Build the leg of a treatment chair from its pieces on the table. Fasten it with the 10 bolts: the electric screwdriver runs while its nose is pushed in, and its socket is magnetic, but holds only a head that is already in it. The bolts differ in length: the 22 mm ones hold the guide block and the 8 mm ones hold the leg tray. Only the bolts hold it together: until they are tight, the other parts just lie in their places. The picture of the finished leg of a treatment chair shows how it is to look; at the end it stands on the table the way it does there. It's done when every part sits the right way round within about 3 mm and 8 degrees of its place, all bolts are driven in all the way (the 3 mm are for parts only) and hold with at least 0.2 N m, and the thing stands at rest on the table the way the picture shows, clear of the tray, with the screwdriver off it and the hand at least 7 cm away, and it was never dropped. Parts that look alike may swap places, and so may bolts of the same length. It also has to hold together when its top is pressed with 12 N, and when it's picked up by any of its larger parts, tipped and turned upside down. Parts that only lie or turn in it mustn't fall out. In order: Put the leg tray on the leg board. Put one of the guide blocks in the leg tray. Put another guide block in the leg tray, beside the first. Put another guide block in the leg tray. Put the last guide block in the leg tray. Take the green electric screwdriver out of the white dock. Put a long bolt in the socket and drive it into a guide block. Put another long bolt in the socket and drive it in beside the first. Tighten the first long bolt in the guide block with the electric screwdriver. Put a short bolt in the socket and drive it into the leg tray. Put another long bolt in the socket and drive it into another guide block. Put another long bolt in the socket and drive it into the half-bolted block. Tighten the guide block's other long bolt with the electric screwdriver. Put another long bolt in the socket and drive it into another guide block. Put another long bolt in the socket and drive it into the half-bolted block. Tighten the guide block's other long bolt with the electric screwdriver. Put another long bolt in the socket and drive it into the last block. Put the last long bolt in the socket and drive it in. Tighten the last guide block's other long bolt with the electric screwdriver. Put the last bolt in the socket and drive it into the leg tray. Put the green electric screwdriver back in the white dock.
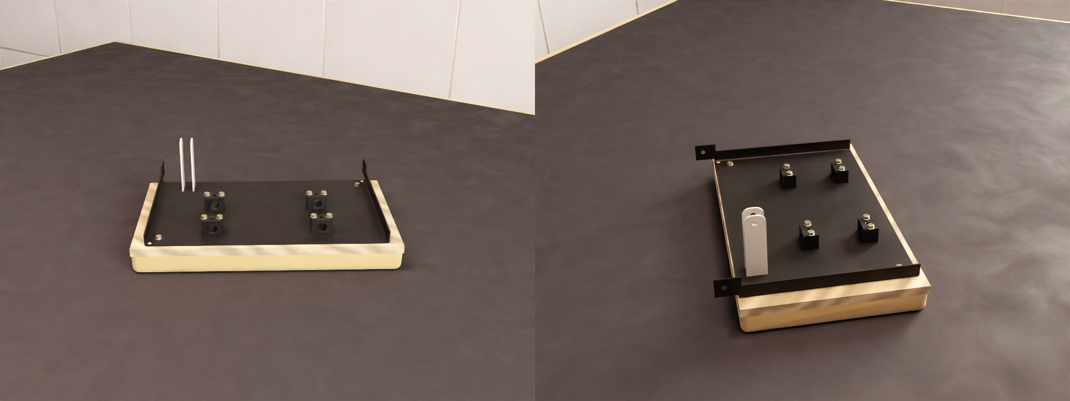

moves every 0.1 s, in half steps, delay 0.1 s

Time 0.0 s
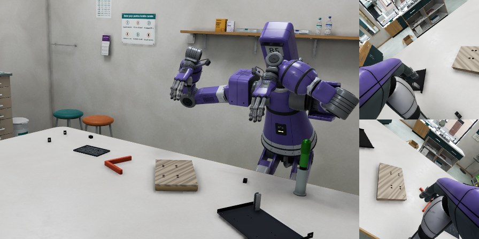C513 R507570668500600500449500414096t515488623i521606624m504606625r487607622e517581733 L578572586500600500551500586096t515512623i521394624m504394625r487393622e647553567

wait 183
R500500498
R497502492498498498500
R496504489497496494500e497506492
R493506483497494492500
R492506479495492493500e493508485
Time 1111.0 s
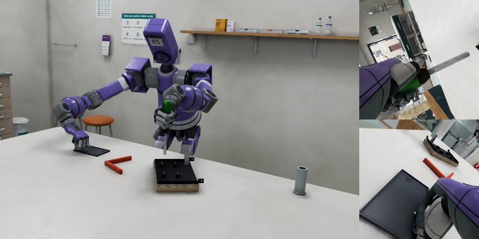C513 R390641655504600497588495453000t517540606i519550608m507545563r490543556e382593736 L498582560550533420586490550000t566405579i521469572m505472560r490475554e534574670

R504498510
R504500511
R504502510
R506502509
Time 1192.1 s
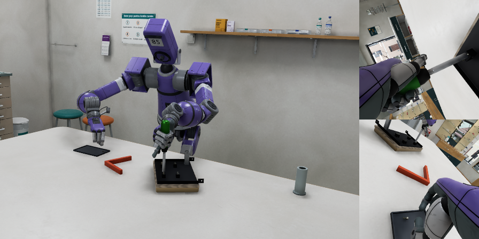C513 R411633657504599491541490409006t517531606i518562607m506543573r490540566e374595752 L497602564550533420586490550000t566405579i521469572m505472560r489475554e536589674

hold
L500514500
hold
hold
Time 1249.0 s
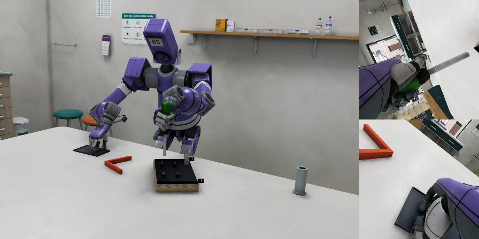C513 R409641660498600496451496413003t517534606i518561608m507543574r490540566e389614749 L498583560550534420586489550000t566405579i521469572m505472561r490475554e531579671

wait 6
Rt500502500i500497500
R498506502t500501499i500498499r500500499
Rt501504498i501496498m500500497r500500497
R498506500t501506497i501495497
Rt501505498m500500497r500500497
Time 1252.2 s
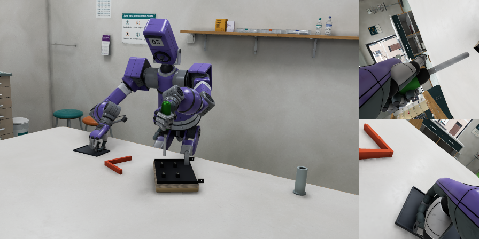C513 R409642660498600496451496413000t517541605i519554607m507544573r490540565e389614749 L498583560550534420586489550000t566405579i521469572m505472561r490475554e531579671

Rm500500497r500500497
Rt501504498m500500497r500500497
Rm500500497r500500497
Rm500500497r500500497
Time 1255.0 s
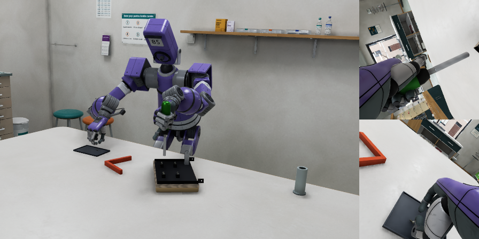C513 R406632662498600496451496413003t517534606i518560607m506543573r490540566e387611749 L498583560550534420586489550000t566405579i521469572m505472561r490475554e531579671

hold
hold
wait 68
R500510500500510500500
R500522500500518500500
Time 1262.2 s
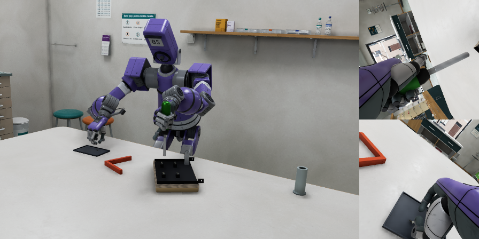C513 R406633662498600496449495414003t517534606i518560607m506543574r490540566e387612748 L498583560550534420586489550000t566405579i521469572m505472561r490475554e531579671

R502534500498520500500
R500538500498516500500
R500532500
R500522502500504500500
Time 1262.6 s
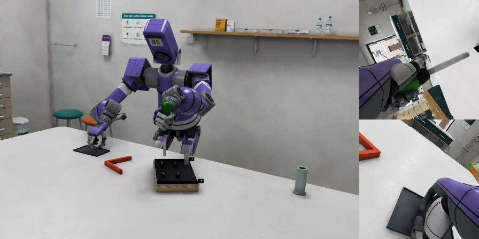C513 R406640661497600496440495420003t517534606i518560607m506543574r490540566e390615749 L498583560550534420586489550000t566405579i521469572m505472561r490475554e531579671

R500512500
R500510500
hold
hold
hold
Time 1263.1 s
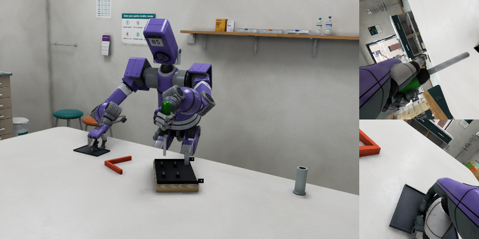C513 R406641661497600496439495421003t517533606i518560607m506543574r490540566e391615749 L498583560550534420586489550000t566405579i521469572m505472561r490475554e531579671

Rt501499500
Rt501499501
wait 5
Rt501500500
Rt500503499i500498499m500500499r500500499
R500508502t501505498i501496498m500500497r500500497
Rt501506498i501495498
Rt501505498m500500497r500500497
Ri500497499m500500497r500500497
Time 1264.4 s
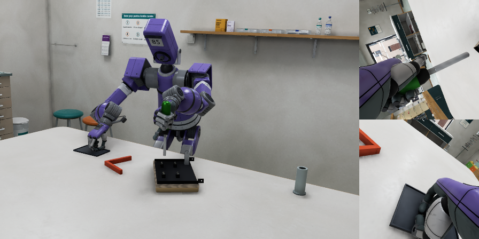C513 R407642662498600496439495421000t518537604i519556606m507543571r490540563e391616749 L498583560550534420586489550000t566405579i521469572m505472561r490475554e531579671

Ri500498500m500500497r500500497
Rt500497503i499503503m500499503r500500504
Ri500503503m500500505
Rt500500501i500499500m500501504r500500503
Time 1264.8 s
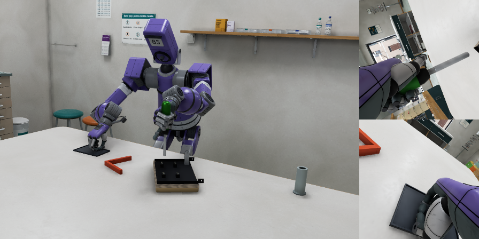C513 R406642661497600496439495421000t518538605i519556607m507543571r490540563e391616749 L498583560550534420586489550000t566405579i521469572m505472561r490475554e531579671

R500508502t500504499i501495498m500501498r500501498
Rt500505498i501494497m500500497r500500497
Rm500500497r500500497
Rt500503499i500497499m500500497r500500497
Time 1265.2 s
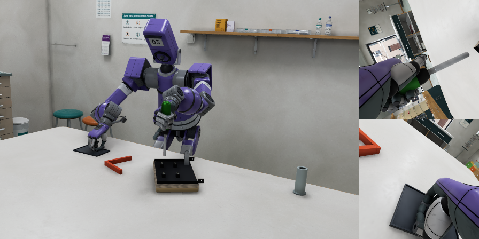C513 R406642661497600496439495421000t518541604i520552606m507543570r490540563e391616749 L498583560550534420586489550000t566405579i521469572m505472561r490475554e531579671

Rm500500497r500500497
R500500500500500500500t500503499i500497499m500500497r500500497
Rt501504499i501496499m500500497r500501497
Rm500500497
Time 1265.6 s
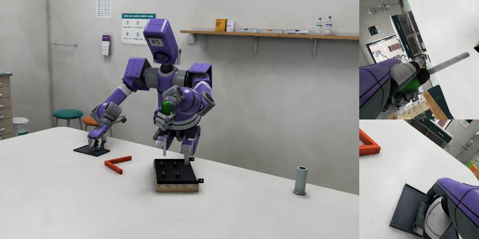C513 R406642661498600496439496421000t518541605i519552606m507544567r490540559e391616749 L498583560550534420586489550000t566405579i521469572m505472561r490475554e531579671

Rm500500497r500501498
Rt500505498i500496498m500501498r500501499
Rr500501499
Rm500501499r499501499
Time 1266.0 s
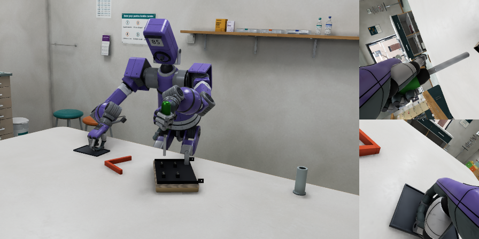C513 R406642661498600496439495421000t518541605i519552606m507544563r490542557e391616749 L498583560550534420586489550000t566405579i521469572m505472561r490475554e531579671

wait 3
R500504502
R500506502500498502500
hold
hold
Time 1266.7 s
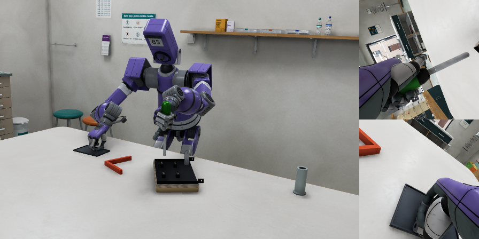C513 R406642661497600496440495420000t518542605i519552607m507545563r489543556e391616749 L498583560550534420586489550000t566405579i521469572m505472561r490475554e531579671

R500506502500500500500
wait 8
Rt500501499i500499499m500500502r501499503
Rt500495501i499505501m500499507r501497506
Rt500492502i499508501m500497508r500499507
Rt500491502i499508501m499499508r500499506
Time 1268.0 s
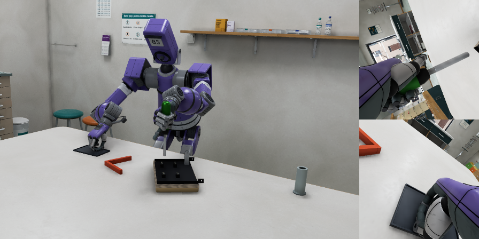C513 R406642661497600496440495420000t518541605i519554606m507544567r490540560e391616749 L498583560550534420586489550000t566405579i521469572m505472561r490475554e531579671

Rt500490502i499506501r500500505
Rt500489503m500500502
Rt500489503i500500501m500501502
Rt499489503i500499500
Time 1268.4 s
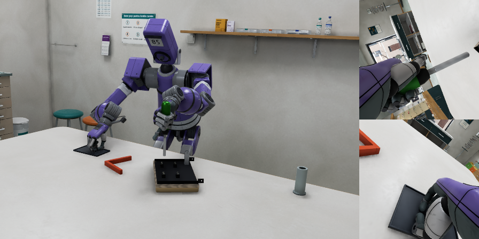C513 R406641661497600496439495421000t518537604i518562608m506543573r490540566e391615749 L498583560550534420586489550000t566405579i521469572m505472561r490475554e531579671

hold
R500506502t500493502
R501498504t500494502
R499486504t500495502
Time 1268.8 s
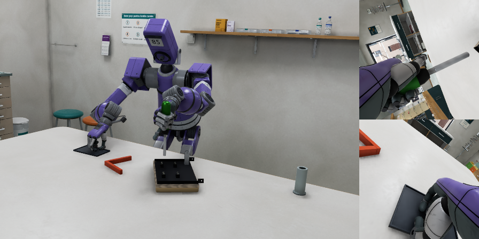C513 R406641661497600496440495420006t518531605i518561608m506544574r490540566e391615749 L498583560550534420586489550000t566405579i521469572m505472561r490475554e531579671

R495470507t500498501
R489458508t500503499
R489460508t500506499
R493472507t500505499
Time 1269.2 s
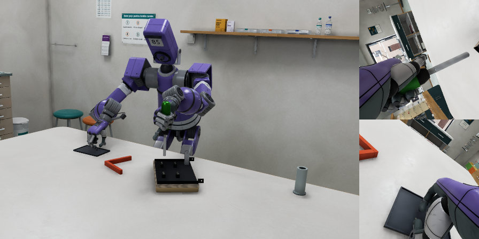C513 R405635663497600496440494420008t518529606i518561608m506544574r490540566e389613749 L498583560550534420586489550000t566405579i521469572m505472561r490475554e531579671

R497486505
Rt500501500
hold
Rt500500501
hold
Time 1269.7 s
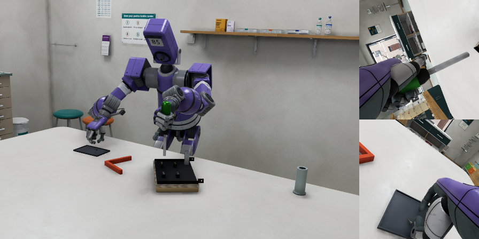C513 R404633664497600496440495420004t518533607i518561608m506544574r490540566e388613749 L498583560550534420586489550000t566405579i521469572m505472561r490475554e531579671

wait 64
R500502500500510500500
R500506500498526502500
R502510498496544503500
R504514497497558505500
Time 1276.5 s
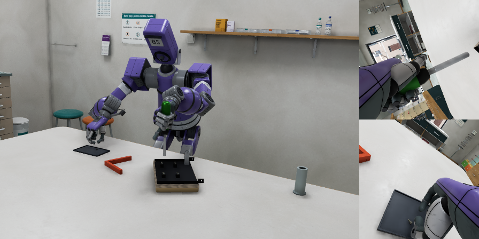C513 R404633663496600495431494428004t518533607i518561608m506544574r490540566e392615746 L498583560550534420586489550000t566405579i521469572m505472561r490475554e531579671

R504514499499556504500e542508460
R504510499499542504500
R502508500498528502500
R502508500498522502500
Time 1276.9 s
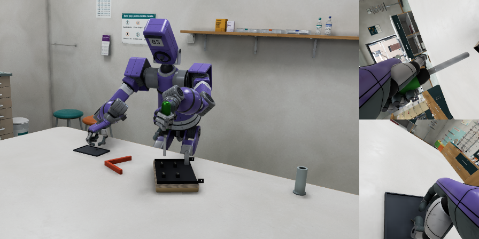C513 R405636663492600496411491456004t518533607i518561608m506544574r490540566e399616739 L498583560550534420586489550000t566405579i521469572m505472561r490475554e531579671

R509502490496520501500e557528486
R505506495498520502500e621562496
R501520506502518502500e615560507
R498530513504514501500
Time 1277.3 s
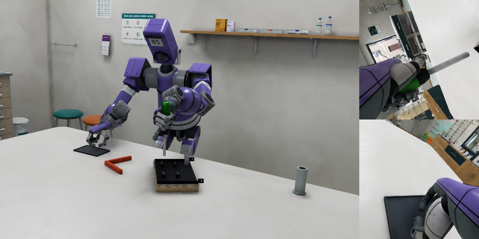C513 R406637662491600496405490469004t518533607i518561608m506544574r490540566e417625738 L498583560550534420586489550000t566405579i521469572m505472561r490475554e531579671

R497522505
R500516500500502502500
R502510498
R502508500
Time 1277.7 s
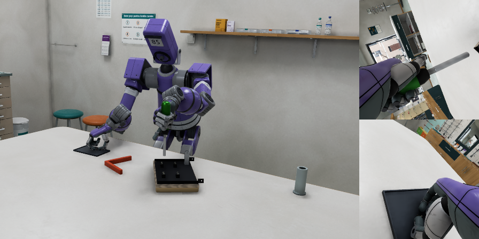C513 R405641663490599497404490473004t517534606i518561608m506544574r490540566e419626739 L498583560550534420586489550000t566405579i521469572m505472561r490475554e531579671

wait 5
Rt500498501
hold
hold
hold
Rt500499500i500499500
Rt500500499
R500508502t501503499i501496499m500500498r500500498
Rt501505498i501494497m500500497r500500497
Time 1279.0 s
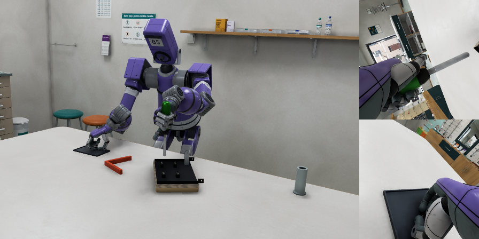C513 R405641663490600497404490473002t518535605i518560608m506544574r490540566e419626739 L498583560550534420586489550000t566405579i521469572m505472561r490475554e531579671

Rt500505498m500500497r500500497
Rt499504499i500497498m500500497r500500497
Ri500498500m500500497r500500497
Rt499496503i499503503m500499500r500500499
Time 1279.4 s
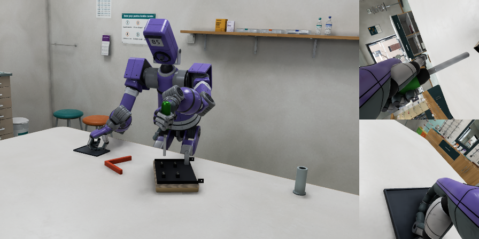C513 R405642663490599498404490473000t518541604i519555605m506544570r490541562e419626739 L498583560550534420586489550000t566405579i521469572m505472561r490475554e531579671

Rm500500505r500500504
Rt500499502i500500501m500500504
R500504500t501503500i501496499m500501500r500500501
Rt501504499i501495498m500500497r500500497
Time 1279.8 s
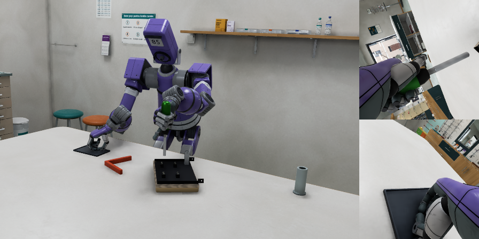C513 R405642663490599497404490473000t518540605i519555607m506544573r490540565e419626739 L498583560550534420586489550000t566405579i521469572m505472561r490475554e531579671

Rt501504499i501495498m500500497
Rt500504499m500500497r500500497
Rm500500497r500500497
Rm500500497
